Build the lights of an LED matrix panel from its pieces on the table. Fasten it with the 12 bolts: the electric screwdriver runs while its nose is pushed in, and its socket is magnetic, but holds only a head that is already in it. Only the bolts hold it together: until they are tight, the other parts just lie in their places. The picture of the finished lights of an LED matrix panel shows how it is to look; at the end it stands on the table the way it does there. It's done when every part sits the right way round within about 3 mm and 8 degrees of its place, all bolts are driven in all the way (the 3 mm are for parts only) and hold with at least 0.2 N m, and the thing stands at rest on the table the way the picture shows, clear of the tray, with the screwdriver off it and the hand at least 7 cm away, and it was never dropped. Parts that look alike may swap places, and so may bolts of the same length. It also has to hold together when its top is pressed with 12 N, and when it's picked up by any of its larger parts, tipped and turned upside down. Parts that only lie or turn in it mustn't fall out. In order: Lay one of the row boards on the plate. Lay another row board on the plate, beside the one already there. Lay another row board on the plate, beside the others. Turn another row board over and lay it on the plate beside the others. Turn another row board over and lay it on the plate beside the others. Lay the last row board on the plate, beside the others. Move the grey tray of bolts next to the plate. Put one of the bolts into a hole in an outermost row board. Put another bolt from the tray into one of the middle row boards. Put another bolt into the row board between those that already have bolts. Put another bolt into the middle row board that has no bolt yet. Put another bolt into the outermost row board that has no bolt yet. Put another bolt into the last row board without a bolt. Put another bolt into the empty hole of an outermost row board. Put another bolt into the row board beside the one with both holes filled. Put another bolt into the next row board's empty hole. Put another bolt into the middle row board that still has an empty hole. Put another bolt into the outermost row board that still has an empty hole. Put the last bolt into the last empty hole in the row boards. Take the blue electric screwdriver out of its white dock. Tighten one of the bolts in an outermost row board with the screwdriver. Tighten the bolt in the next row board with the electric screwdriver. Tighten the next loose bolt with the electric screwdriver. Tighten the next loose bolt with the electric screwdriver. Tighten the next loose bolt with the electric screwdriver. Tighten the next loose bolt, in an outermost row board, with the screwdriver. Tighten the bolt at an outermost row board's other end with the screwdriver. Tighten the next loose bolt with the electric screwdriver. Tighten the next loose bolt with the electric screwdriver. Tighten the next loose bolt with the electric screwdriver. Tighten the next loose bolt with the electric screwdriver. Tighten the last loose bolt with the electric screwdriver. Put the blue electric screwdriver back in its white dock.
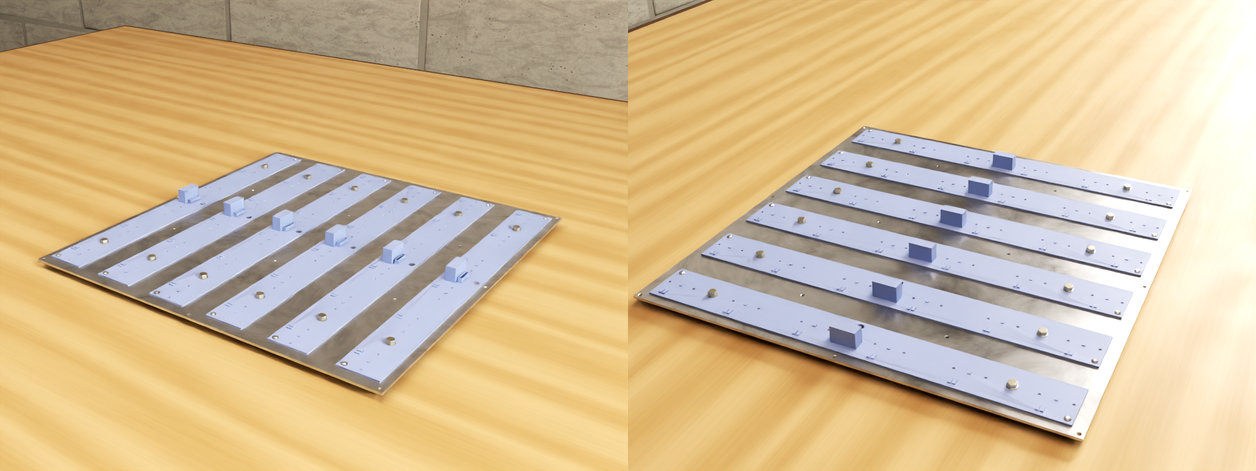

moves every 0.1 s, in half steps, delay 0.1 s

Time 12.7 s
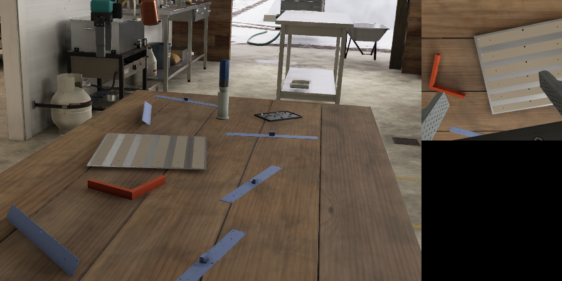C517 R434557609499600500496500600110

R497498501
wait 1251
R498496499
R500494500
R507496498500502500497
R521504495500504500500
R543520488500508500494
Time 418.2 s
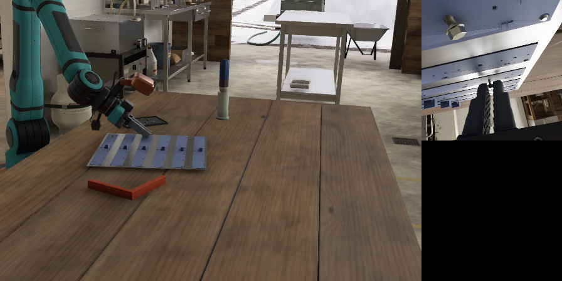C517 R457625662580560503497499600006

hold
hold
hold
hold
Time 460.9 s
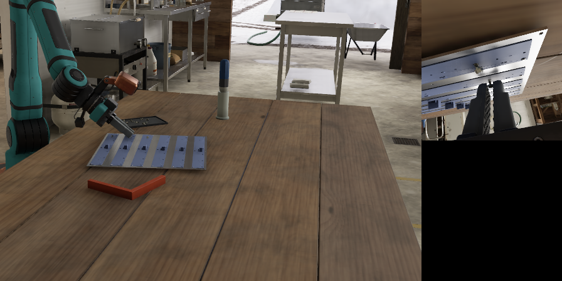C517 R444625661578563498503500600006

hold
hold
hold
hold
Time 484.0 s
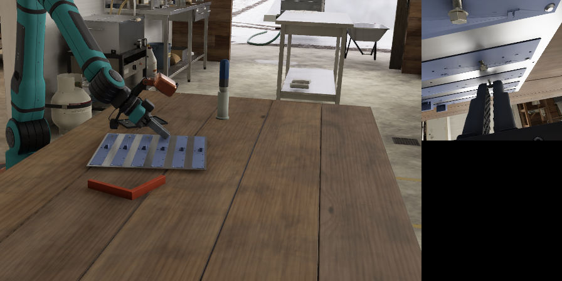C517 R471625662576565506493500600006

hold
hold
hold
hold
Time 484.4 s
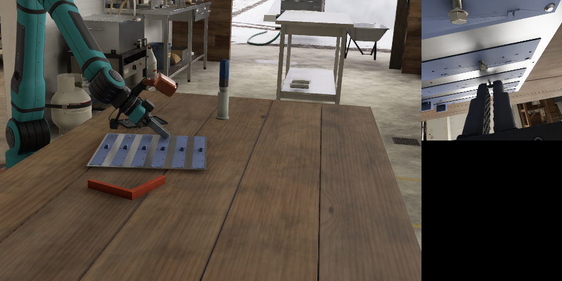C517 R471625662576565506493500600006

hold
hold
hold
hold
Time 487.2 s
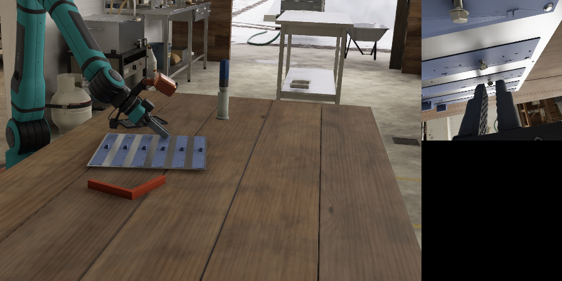C517 R471625662576565506493499600012

R494450515500494506500
R487464534500488513500
R479482556501480522500
R470492574500474530500
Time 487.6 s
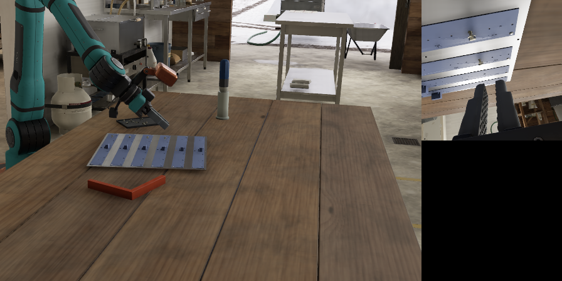C517 R470617665573568509489499599012

R464502585498470535500
R460504590497466537500
R459504594494466538500
R458504595494466538500
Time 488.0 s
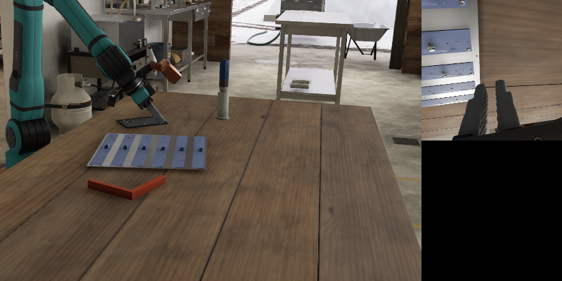C517 R464618678556580519472497596012

R459504598492466538500
R459504598492466538500
R459506598490466539500
R459506598488466538500
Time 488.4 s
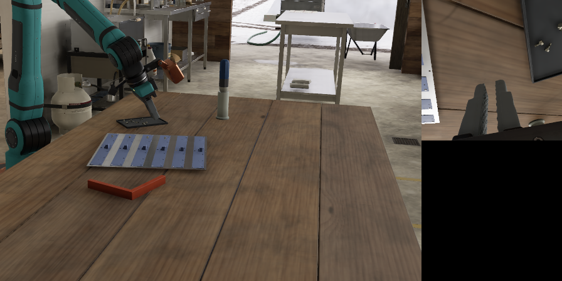C517 R459619692537590523458494591012

R460504596486466537500
R461504594487468536500
R463504593485468535500
R465506589483470534500
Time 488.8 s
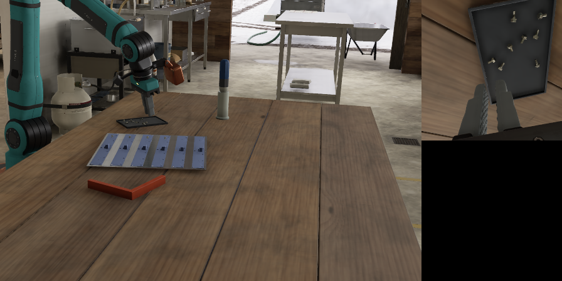C517 R452620707514597521443490582012

R466506581484472530500
R470512564486478525503
R479520545492484516500
R486524527497490509496
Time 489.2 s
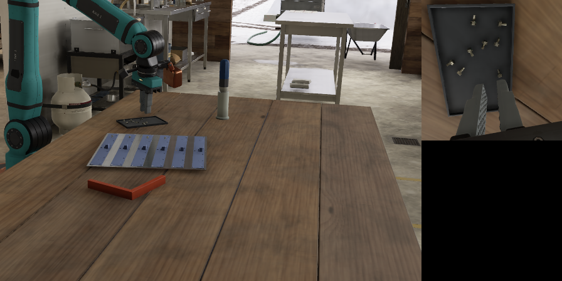C517 R447621720494599512433487573015

R493522512499496504500
R496514505
hold
hold
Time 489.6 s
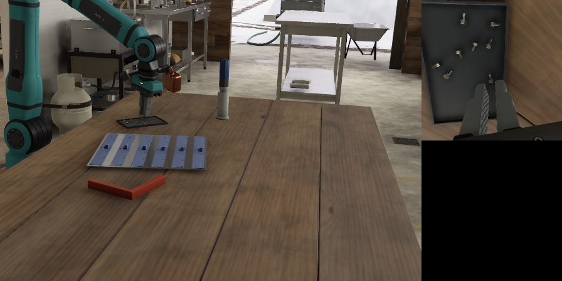C517 R445625723489599510431486570011

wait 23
R499500502
R499500504500502500500
R496502505500504500500
R496502505500506500500
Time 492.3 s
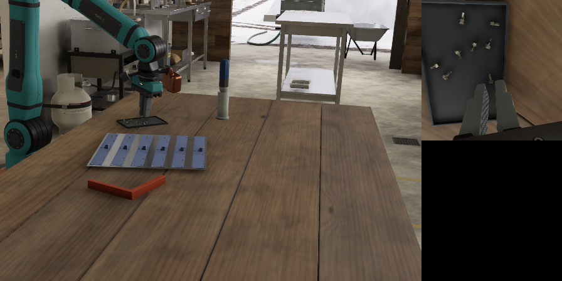C517 R445626723489599510431485571011

R494506504500506500500
R497508503
R497510503
R497508501
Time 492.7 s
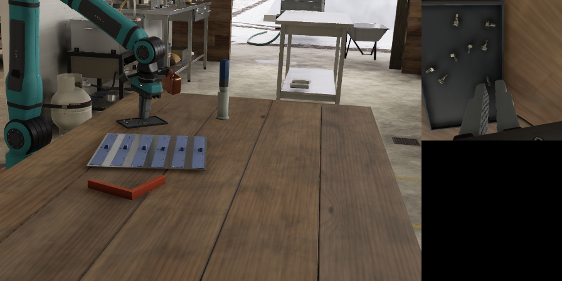C517 R445627724489599510433485573011

R497506501
hold
hold
R499500502500500500489
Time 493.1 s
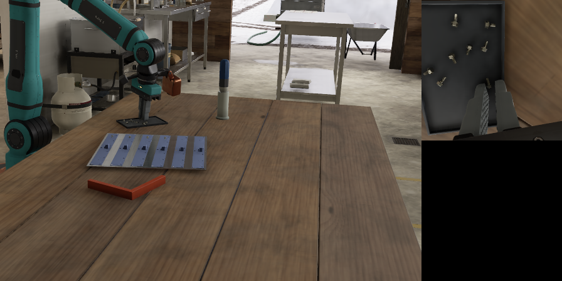C517 R445628724489599510433485573011

hold
hold
hold
hold
hold
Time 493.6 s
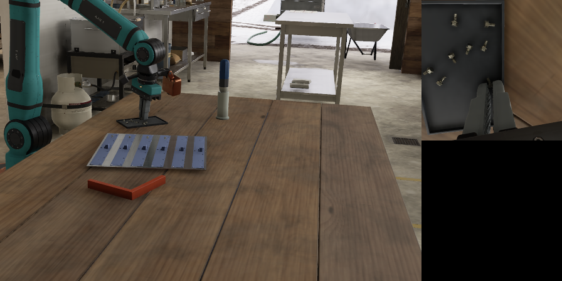C517 R445628724489599510433485573006

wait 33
R497496501
R497486501
R497470503
R497448501
R502438494501500498500
R515444482505502493500
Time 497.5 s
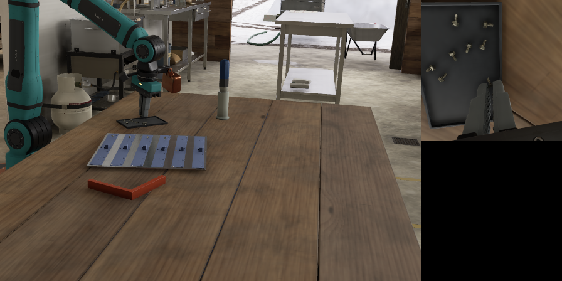C517 R445625724490599510433485573006

R533462463509506486500
R556480440515510478500
R573492418518512468500
R584494405520514463500
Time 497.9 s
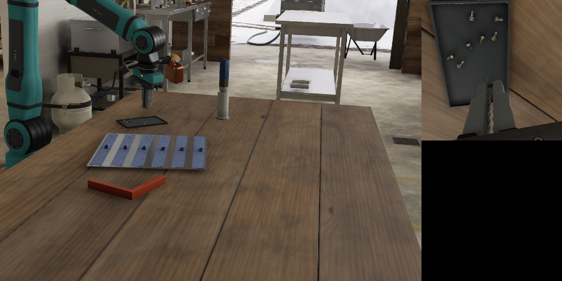C517 R449618719496599515434486574006

R590494397519514460500
R591496393520516458500
R591498389520516458500
R589498386520518458500
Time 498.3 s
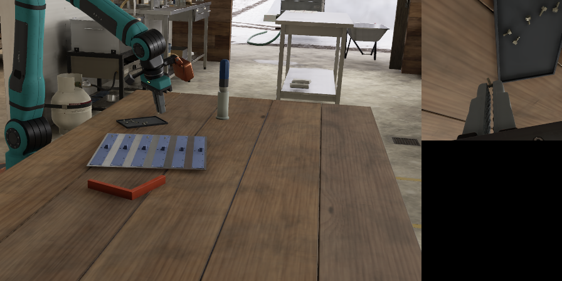C517 R464617704517595526438490578006

R589494386518518458500
R591492387518518458500
R591490389516518457500
R590490390516518457500
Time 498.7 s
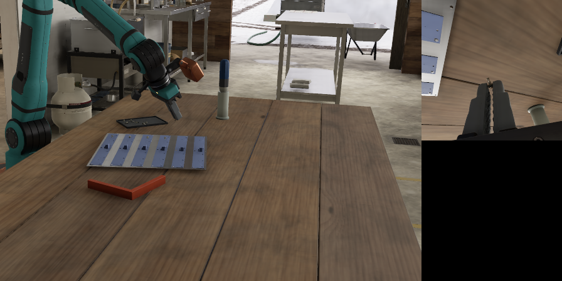C517 R479617685541585534444494582006

R583494398515518459500
R568504414513516466500
R550516435510512474500
R528528464504508482500
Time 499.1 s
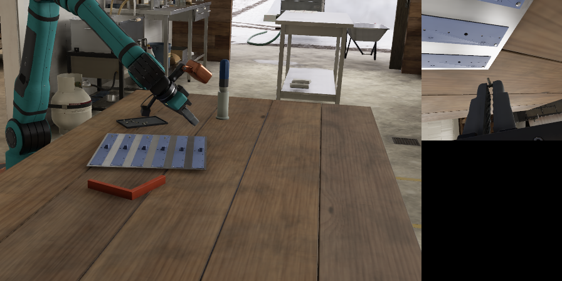C517 R493616668561571536451498587006

R513532483
R503526497
R499518502
hold
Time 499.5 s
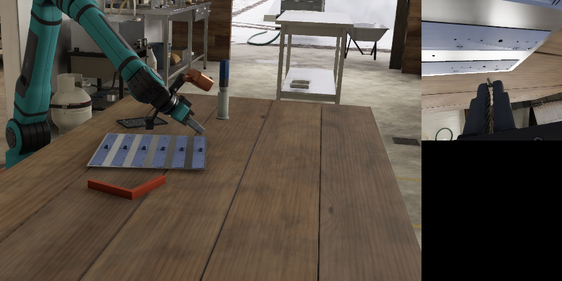C517 R496621664567565535454499589006

hold
hold
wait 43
R500498500
R498500499501500498500
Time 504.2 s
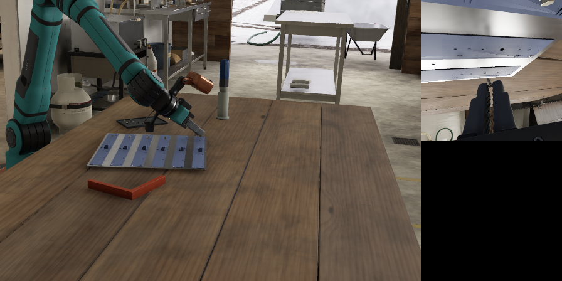C517 R496623664567565535454500589006

R498502499
R496502499501500496500
R497502501
R497502501
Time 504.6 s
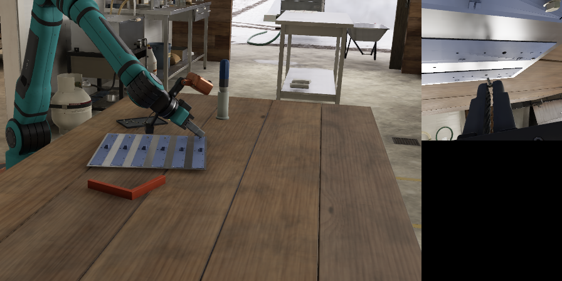C517 R496624663568564536454500589006

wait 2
R499498502
hold
R501500503
hold
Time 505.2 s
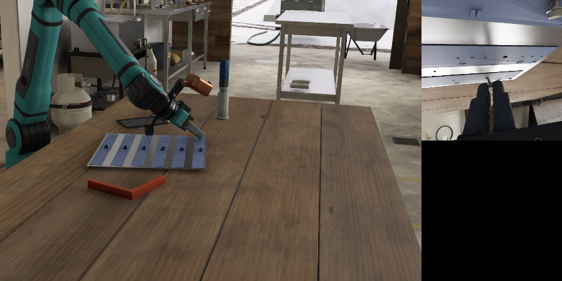C517 R496624663569564536454500589006

hold
R499500502
hold
R497502501
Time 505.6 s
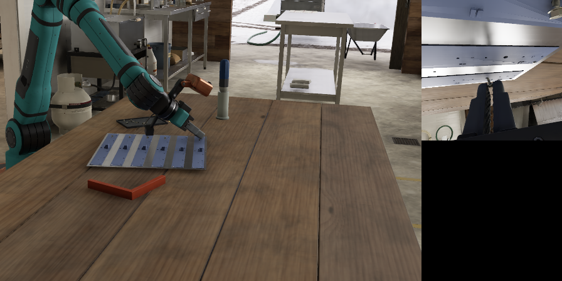C517 R497624663569563536454500589006

R499502502
hold
hold
hold
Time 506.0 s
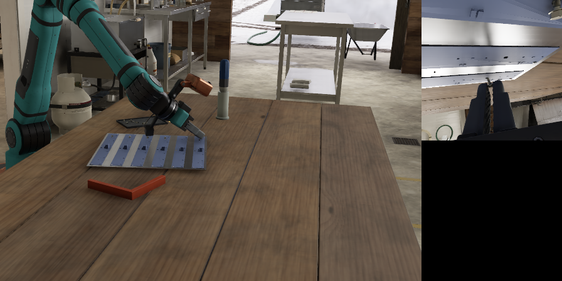C517 R497624663569563536454500589006

hold
hold
hold
hold
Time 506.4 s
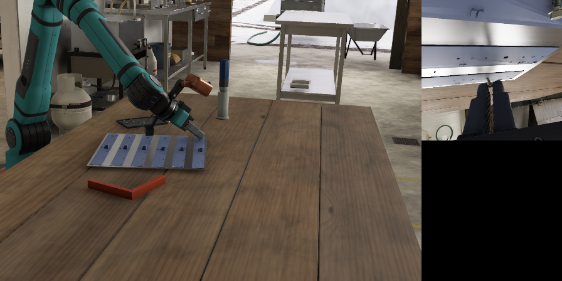C517 R497624663569563536454500589006

hold
hold
hold
hold
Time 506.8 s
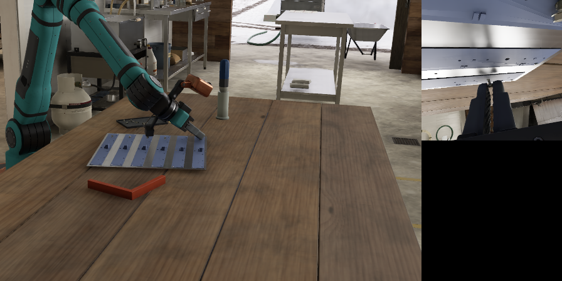C517 R497625663569563536454500589006

hold
hold
hold
R499496504
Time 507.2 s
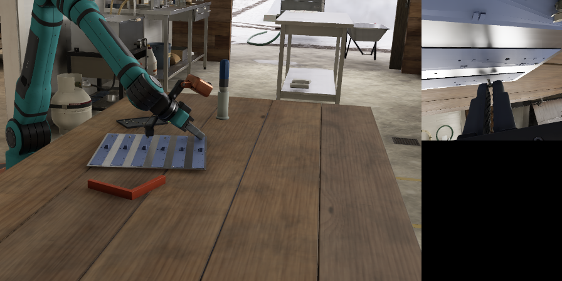C517 R497625663569563535454500589006

R496494505
R496492505
R495492502
hold
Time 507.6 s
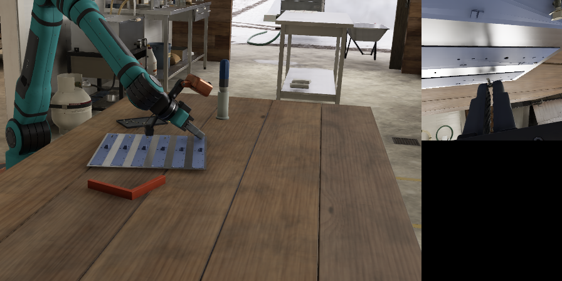C517 R496625663569564535454500589006

R497496501
hold
R499498502
R499498502
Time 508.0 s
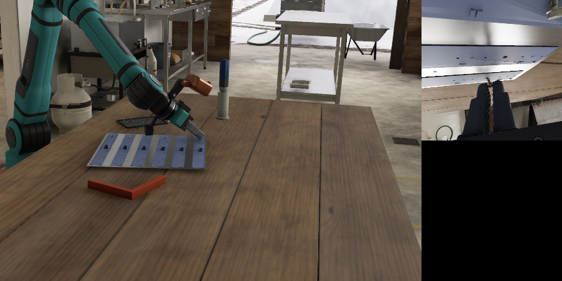C517 R496624664568564536454500589006

R499500502
R501500503
hold
hold
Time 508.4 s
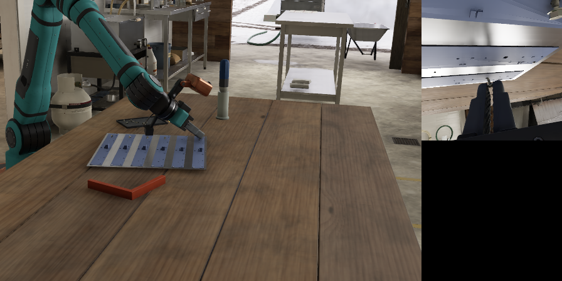C517 R496624664569563536454500589006

R497500503
R497500503
hold
R497500503
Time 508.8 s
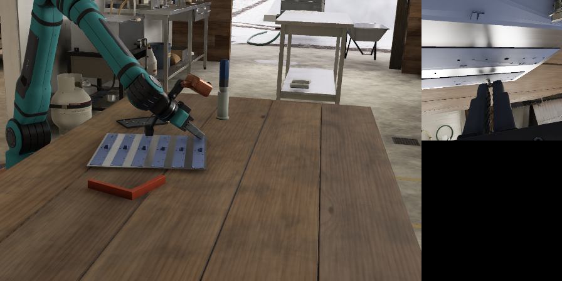C517 R496625663569563535454500589006

hold
hold
hold
hold
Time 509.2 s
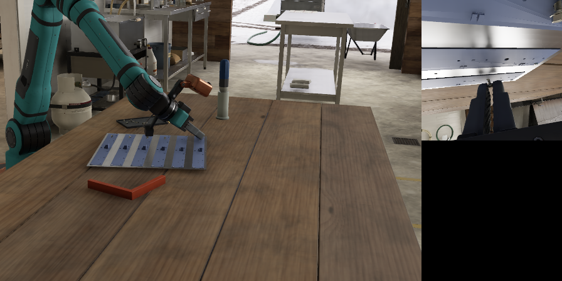C517 R496625663569563535454500589006

hold
hold
hold
hold
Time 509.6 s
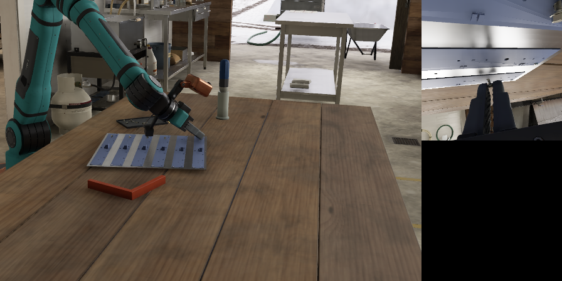C517 R496625663569563535454500589006

hold
hold
hold
hold
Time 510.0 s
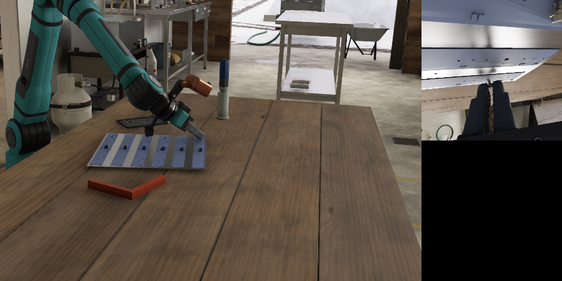C517 R496625663569563535454500589006

hold
hold
hold
hold
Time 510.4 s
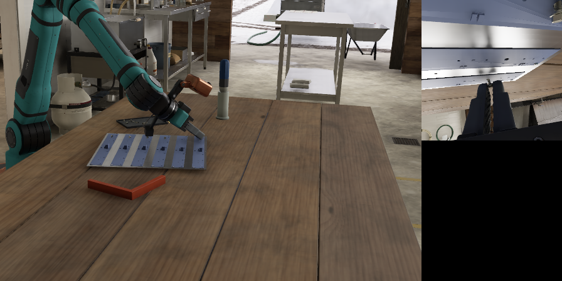C517 R496625663569563535454500589006

hold
hold
hold
hold
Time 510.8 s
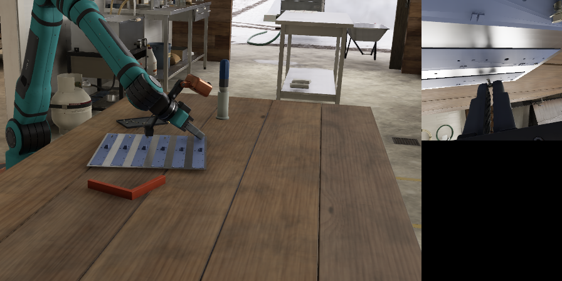C517 R496625663569563535454500589006

hold
hold
hold
hold
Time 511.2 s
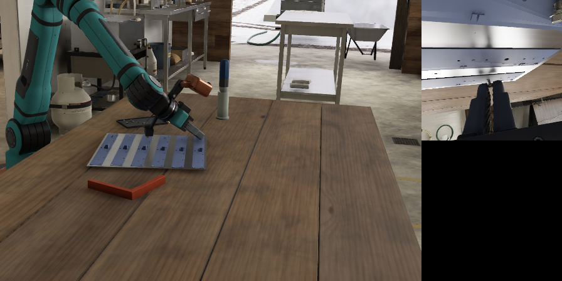C517 R496625663569563535454500589006

hold
hold
hold
hold
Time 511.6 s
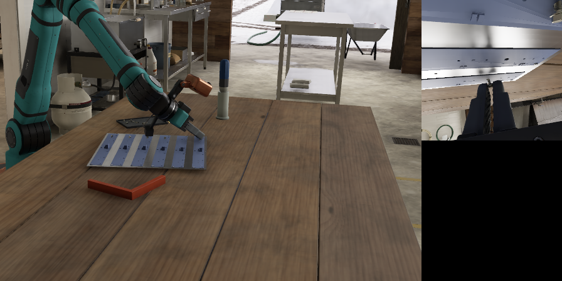C517 R496625663569563535454500589006

hold
hold
hold
hold
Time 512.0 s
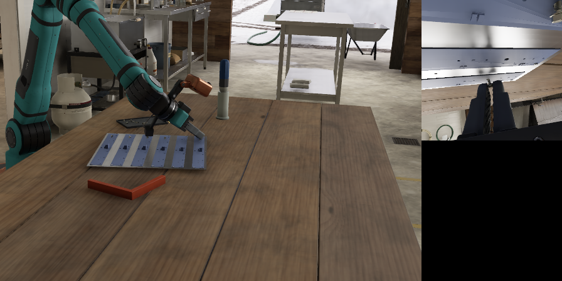C517 R496625663569563535454500589006

hold
hold
hold
hold
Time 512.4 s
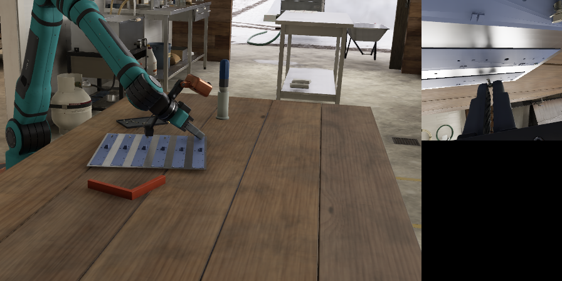C517 R496625663569563535454500589006

hold
hold
hold
hold
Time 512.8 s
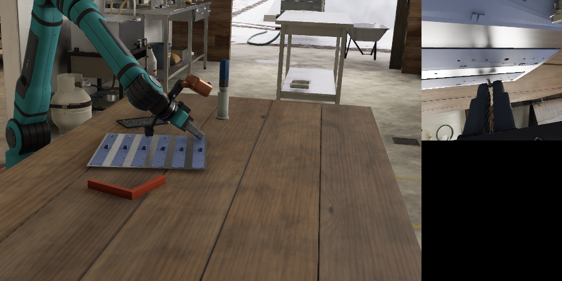C517 R496625663569563535454500589006

hold
hold
hold
hold
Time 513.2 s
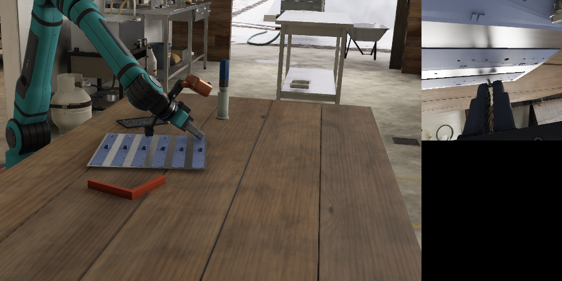C517 R496625663569563535454500589006

hold
hold
hold
hold
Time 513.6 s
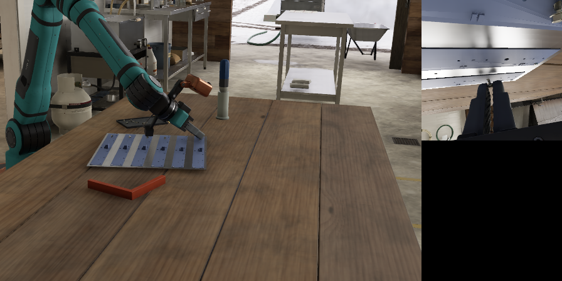C517 R496625663569563535454500589006

hold
R497500503501500503514
R499498504501500503506
hold
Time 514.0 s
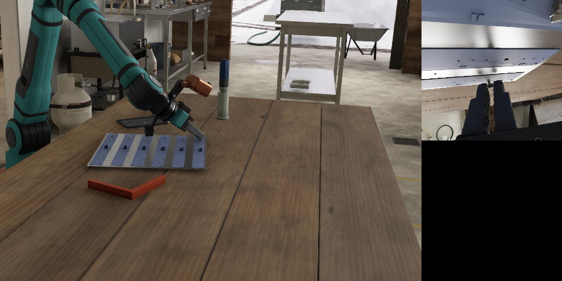C517 R496625664569564535454500589018

hold
hold
R497482501
R497462503
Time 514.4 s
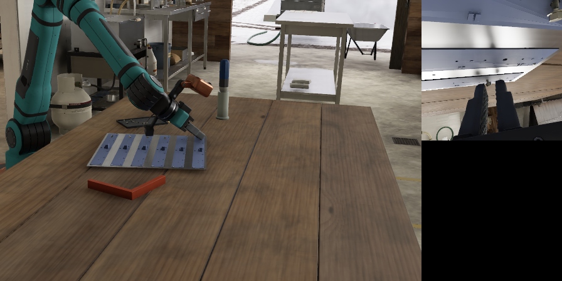C517 R496625664568564536454499589012

R492448505497500501500
R485446512497500503500
R465464525493502512500
R442482542490504520500
